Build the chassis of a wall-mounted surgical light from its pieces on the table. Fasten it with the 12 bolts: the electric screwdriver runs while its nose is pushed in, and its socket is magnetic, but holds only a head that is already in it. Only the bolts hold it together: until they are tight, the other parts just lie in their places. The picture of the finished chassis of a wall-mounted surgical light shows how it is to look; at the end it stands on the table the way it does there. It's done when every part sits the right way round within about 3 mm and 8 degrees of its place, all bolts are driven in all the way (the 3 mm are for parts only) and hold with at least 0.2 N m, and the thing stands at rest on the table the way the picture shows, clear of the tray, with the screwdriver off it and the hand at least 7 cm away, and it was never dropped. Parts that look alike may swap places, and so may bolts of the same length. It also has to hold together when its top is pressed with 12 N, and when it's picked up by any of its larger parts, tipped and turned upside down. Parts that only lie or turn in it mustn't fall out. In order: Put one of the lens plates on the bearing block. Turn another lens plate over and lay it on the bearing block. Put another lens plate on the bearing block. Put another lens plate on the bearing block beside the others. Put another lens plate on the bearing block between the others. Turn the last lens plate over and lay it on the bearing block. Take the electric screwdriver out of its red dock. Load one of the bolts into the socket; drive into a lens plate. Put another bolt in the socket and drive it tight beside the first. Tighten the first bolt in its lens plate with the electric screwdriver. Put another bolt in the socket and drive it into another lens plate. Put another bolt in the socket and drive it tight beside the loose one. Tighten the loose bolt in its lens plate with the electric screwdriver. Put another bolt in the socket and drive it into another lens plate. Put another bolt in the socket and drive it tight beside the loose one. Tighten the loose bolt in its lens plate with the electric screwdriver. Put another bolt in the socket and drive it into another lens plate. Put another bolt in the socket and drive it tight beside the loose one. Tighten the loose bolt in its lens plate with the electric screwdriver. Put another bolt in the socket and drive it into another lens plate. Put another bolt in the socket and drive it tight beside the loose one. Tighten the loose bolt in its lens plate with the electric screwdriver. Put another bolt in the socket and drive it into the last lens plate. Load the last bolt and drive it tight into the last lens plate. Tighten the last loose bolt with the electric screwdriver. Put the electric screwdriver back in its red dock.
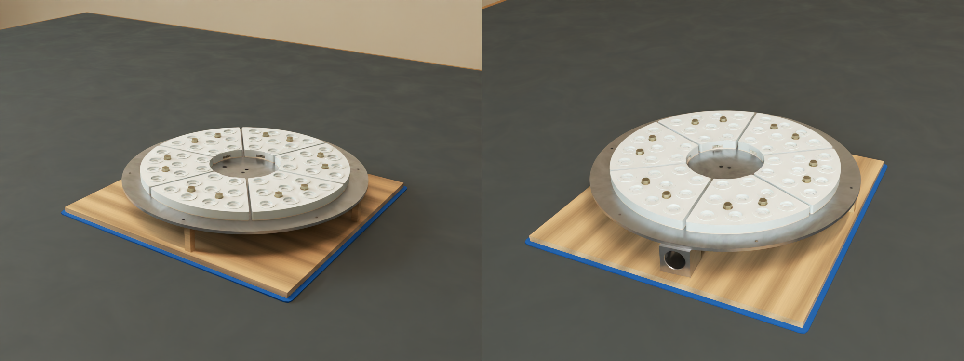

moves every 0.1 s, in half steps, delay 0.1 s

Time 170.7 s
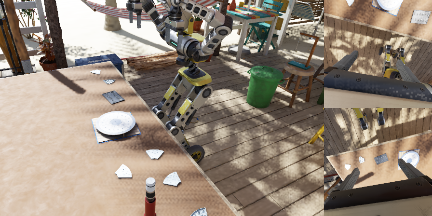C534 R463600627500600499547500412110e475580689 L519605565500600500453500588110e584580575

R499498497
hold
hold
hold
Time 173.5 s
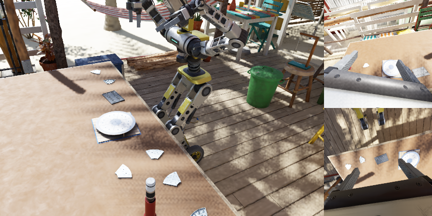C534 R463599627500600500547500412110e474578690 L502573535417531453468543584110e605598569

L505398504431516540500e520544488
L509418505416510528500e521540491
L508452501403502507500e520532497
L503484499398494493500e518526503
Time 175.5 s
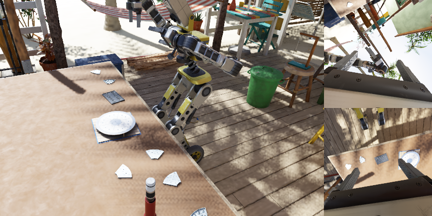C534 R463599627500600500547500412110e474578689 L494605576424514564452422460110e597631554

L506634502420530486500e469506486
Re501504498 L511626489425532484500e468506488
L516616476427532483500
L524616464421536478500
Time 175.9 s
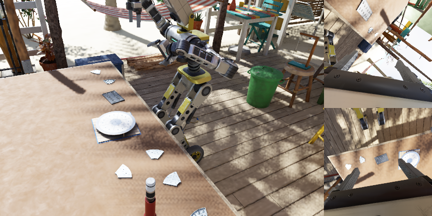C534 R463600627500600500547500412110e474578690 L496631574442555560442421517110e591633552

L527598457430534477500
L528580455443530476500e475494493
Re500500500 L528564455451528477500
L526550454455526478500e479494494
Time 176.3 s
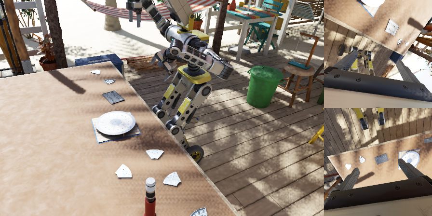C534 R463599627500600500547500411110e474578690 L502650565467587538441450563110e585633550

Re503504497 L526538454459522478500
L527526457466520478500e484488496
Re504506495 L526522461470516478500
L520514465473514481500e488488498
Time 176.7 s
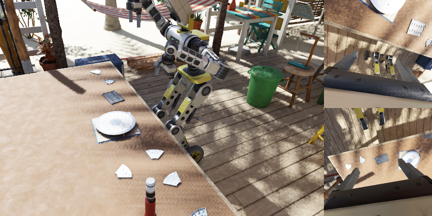C534 R463599627500600500547500411110e473577690 L508656555487598516446480582110e581632549

Re504508495 L518510470479512483500
L516504476484510487500e494488500
Re506508496 L514506482487506489500
L508500486490504492500e497490501
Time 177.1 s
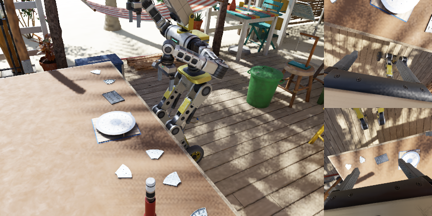C534 R463599627500600500547500412110e474577690 L511658549498600503451497587110e579631548

L505502491493504495500
hold
hold
hold
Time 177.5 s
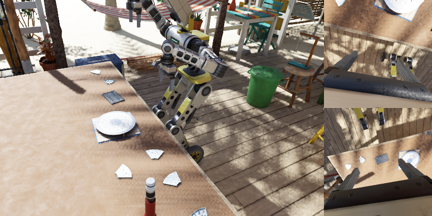C534 R463599627500600500547500412110e474577690 L512658548500600500453500588110e579630548

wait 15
L501500498 B500500503
R505500493500498500500 L510500495500498500500 B500500515
R512500479500494500500 L529500492500492500500 B500500531
R524500466500490500500e531506463 L550500487500488500500 B500500547
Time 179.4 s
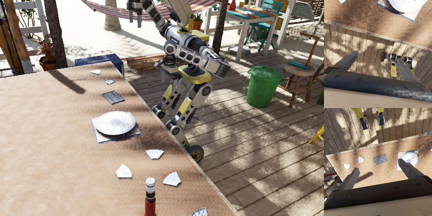C534 R466599621500600500552500415110e474578684 L520658546500600500446500584110e587630550

R527500463500488500500e544504459 L558500488500488500500 B500500558
R525498469499488502500 L552498492500490500500 B500500564
R519498479499490502500e534500479 L537498497500492500500 B500500566
R510500491 L519500501 B500500562
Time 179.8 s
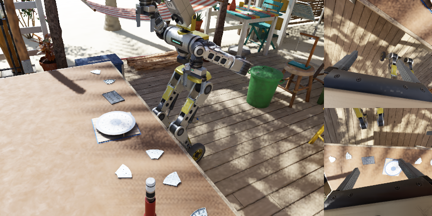C534 R485599600500600500574500433110e484579664 L557658543500600500426500567110e619631565

R500500500500500500500 L500500500 B500500553
R486500509501504498500 L479500498500504500500 B500500541
R474500518500510500500e460496519 L459500495501508498500 B500500525
R465500525500512500500 L445500494501512498500 B502500507
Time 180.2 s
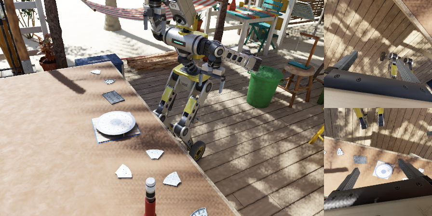C534 R493599594499600500580501440110e483578657 L571658544500600500419500559110e631631572

R458500531498514499500 L434500494500514500500 B510500490
R457502533500516500500e450496534 L429502494500516500500 B523499474
R459502529501514498500 L429502494500514500500 B537499460
R462502526501512498500 L436502494500512500500 B549498449
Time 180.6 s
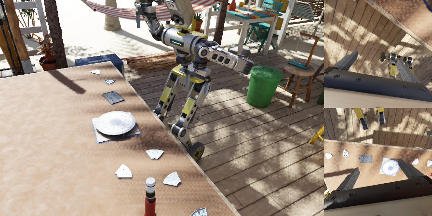C534 R473599599499600500568500427110e465577663 L541658536500600500431500573110e605630553

R472500523500512500500 L449500500500512500500 B556497442
R481500521500510500500 L463500503500510500500 B559497439
R490500515 L475500503e480492497 B557497440
B552497444
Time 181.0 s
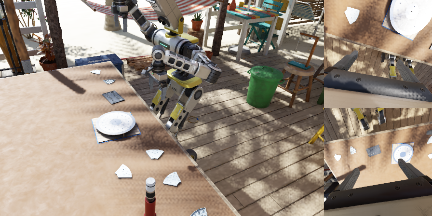C534 R438600602500600499548500412110e443577667 L488658524501600501451500587110e555629527

R504498500 L508498501 B544498453
R509498488500496500500 L523498496500496500500 B533499465
R516500476500490500500 L538500489500492500500 B519499480
R520500469500488500500 L550498487499488502500
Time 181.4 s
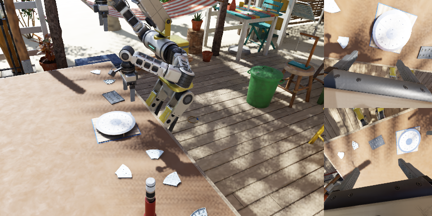C534 R421600601500600500541500409110e433578665 L464658520501600500459500591110e531629517

R522498470500490500500 L553496486499488502500
R518498475501492503500 L541498488500492500500
R506500483 L520502493500496500500
R500502494500498500500 L505502498
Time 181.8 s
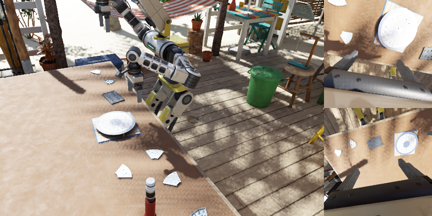C534 R425599596499600500546501411110e436579658 L473658518500600500453500588110e540630518

R500500500
hold
hold
R501500498 L502500501
hold
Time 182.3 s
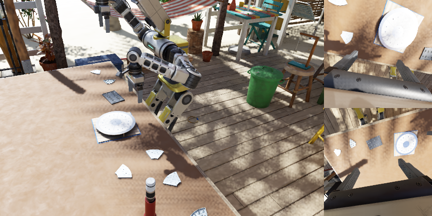C534 R424599596500600500547500412110e436579658 L473658518500600500453500588110e540630518

R500500500 L498500499
R499500502 L498500499
hold
hold
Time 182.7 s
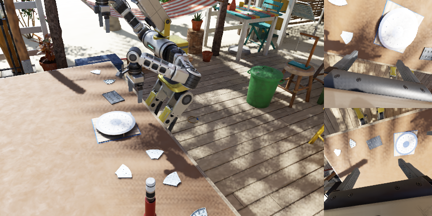C534 R424599596500600500547500412110e436579658 L473658518500600500453500588110e540630518

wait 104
R500502500
R498508506500504500500 L501504496500494500500
R498516512500510500500 L505508493500486500500
R495528519500516500500 L509512488500478500500
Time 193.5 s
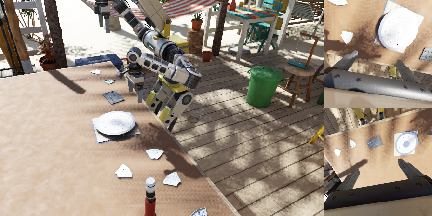C534 R424601597500600500545500411110e434578661 L473659517500600500450500586110e541631518

R494538526500520500500 L510516485500472500500
R493550534500526500500 L512522479500462500500
R492560542500532500500 L516526474500452500493
R489570550500538500500e472504573 L520530471500446500500
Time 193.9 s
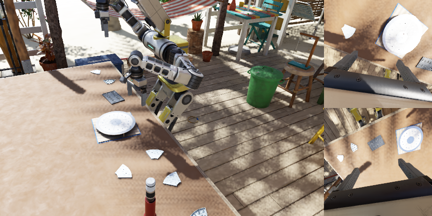C534 R423610603499600500528500404110e428579673 L476663513500600500430500571107e544632518

R489578556500542500500 L523532468500442500500
R489578556500544500500 L524532466500440500500
R490578554500544500500e486510565 L522534466500438500495
R488580553500542500500 L521534467500438500500
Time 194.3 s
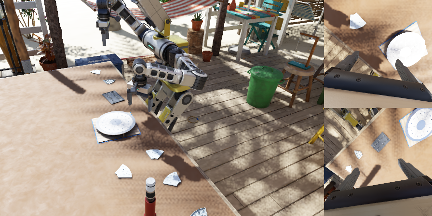C534 R420627615499600500496500400110e423581688 L481670506500600500406500533098e550633520

R487582555501542498500 L523534468500440500500
R487582557501542498500e492516555 L524534466500440500500
R487582555500542500500 L521532467500438500495
R488578553500542500500 L521532467500438500500
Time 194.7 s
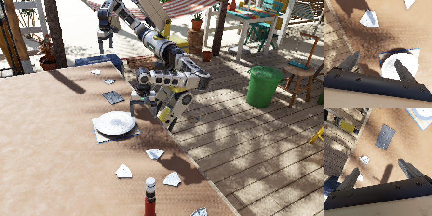C534 R418646627500600500464500407110e421585700 L486677499500600501401500487093e554634521

R488578553500544500500 L521534467500440500500
R488580553500544500500 L524534466500440500500
R488580553500542500500e475554548 L524532466498438499495
R487580555500542500500e466578555 L521532467498438499500
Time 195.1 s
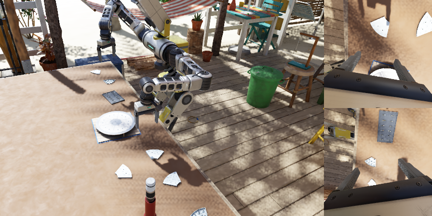C534 R415664639500600500436500423110e417593710 L491685491500600501418500443088e556635522

R487580557500544500500e472582556 L519532467500440500492
R487578555500542500500e484578554 L524534466500440500500
R489578551500542500500e491580552 L524534466500440500500
R491578550502542501500e498578549 L523534468500442500500
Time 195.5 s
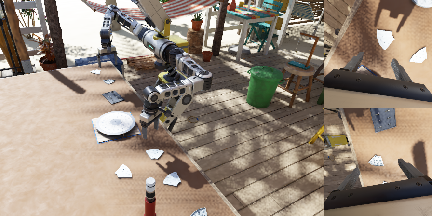C534 R412681651500600500415500448110e413611723 L496692484500600500453500412080e556635522

R490574548502538501500e504570545 L520532471498446499500
R490566541500532500500 L516532474498454499500
R491558533500526500500e510542530 L512530479499462502500
R494548526500520500500 L510528485500470500500
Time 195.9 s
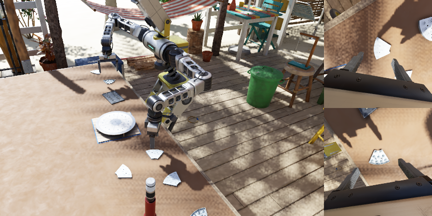C534 R410697661500600500404500473110e414624731 L500699478500600500490500401080e556636522

R497536518500514500500 L508520490500480500500
R498522510 L505514493500490500500
R500514504499502502500 L503512497498496499500
hold
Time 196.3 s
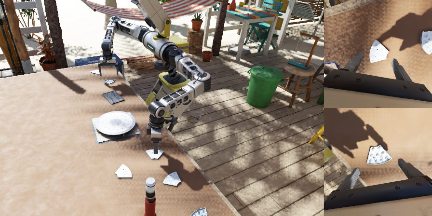C534 R409704664500600500402500482110e415627733 L501704475500600500504500400080e555637522

L500502500500500500500
hold
hold
hold
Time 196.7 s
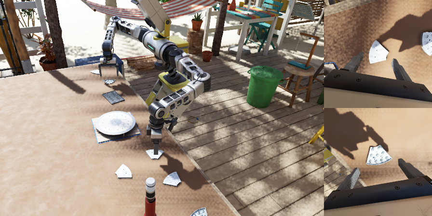C534 R410705665500600500402500482110e415627733 L501704475500600500504500400080e555637522

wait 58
R498506499 L500504500
R498512499 L498512499
R498522499500502500500 L496522499
R498530499 L494528498500502500500e489498496
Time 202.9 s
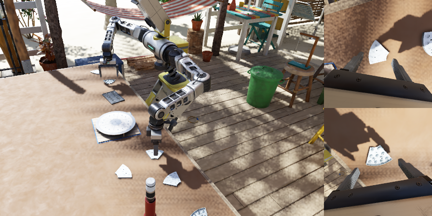C534 R409707664500600500402500483110e415628732 L501707475500600500504500400080e554637521

R498534499e492520493 L494532498
R497534501 L496532499
R499528502e497522497 L498528499
R498518499 L498520499e496510499
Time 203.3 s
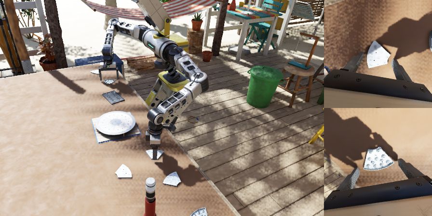C534 R409714665500600500401500483110e413631731 L500714475500600500503500400080e551637521

R500512500 L501512498
R500506500 L501506498
hold
L500502500500502500500
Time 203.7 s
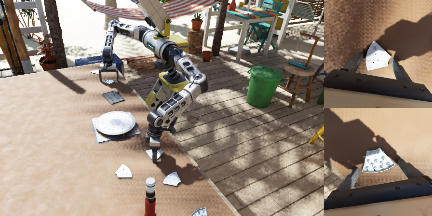C534 R409716664499600500401499483110e413633731 L500715475500600500503500400080e551638520

R500500500501502498460 L500500500500502500460
R500500500500502500460 L500500500500500500460
R500500500500500500460 L500500500500500500460
R500500500500500500490 L500500500500500500490
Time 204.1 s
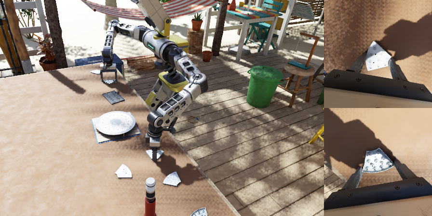C534 R409716664500600500401500484089e413633731 L500715475500600500502500400063e551638520

R500500500500500500490 L500500500500500500490
R500500500500500500490 L500500500500500500490
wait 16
L499496502
L499490502
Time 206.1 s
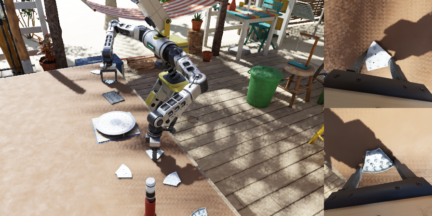C534 R409716664500600500401500484089e413633731 L500715475500600500502500400063e551638520

L497486503500496500500
L492484503500490500500
L484480509500482500500
L477480515500476500500
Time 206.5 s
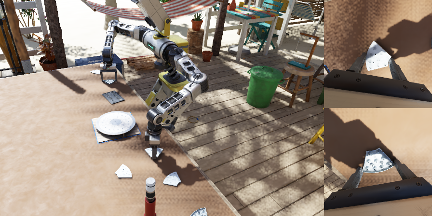C534 R409716664500600500401500484089e413633731 L498712476500600500510500400063e551638521

L469480520500466500500
L461482524500456500500
L455484528500448500500
L450488530500444500500
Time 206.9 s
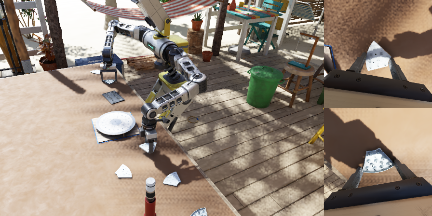C534 R409716664500600500401500484089e413633731 L490708481500600500541500409063e549638520

L449492532500442500500
L447492533500440500500
L446492535502438501500
L446494535502438501500
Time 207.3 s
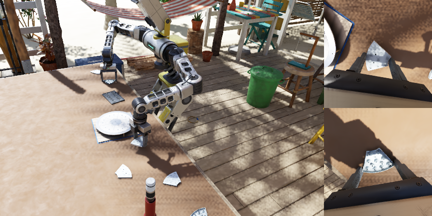C534 R409716664500600500401500484089e413633731 L478706488500600500577500436063e543639518

L448494534500438500500e466498493
L449492532500440500500
L447490531500440500500
L447492531500438500500
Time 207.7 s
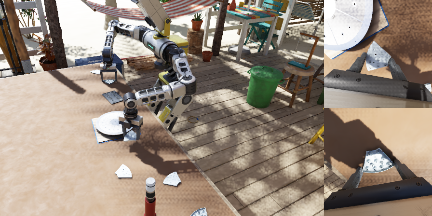C534 R409716664500600500401500484089e413633731 L467704495500600500597500477063e535639517

L447492533500438500500
L448492536500438500500
L446492535500440500500
L447492533500440500500
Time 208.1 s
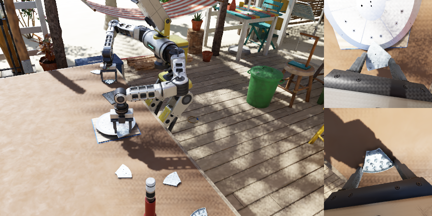C534 R409716664500600500401500484089e413633731 L455702503500600499597500524063e525641517

L447492533500438500500e452496503
Re497494497 L447492533500438500500
L450494530500442500500
L455500528500448500500
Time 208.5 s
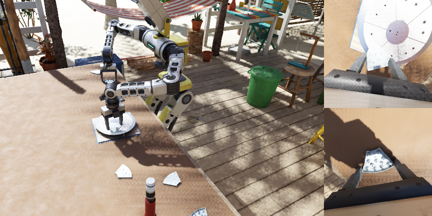C534 R409716664500600500401500484089e413632731 L443700510501600500577500564063e514639518

L463504524500456500500
L469504520499464502500
L475508514499474502500
L484510509500482500500
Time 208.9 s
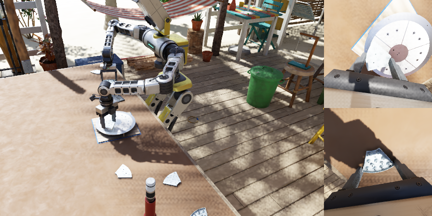C534 R409716664500600500401500484089e413632731 L436702514500600499556500583063e508641519

L492508505500490500500
L497508501500496500500
hold
hold
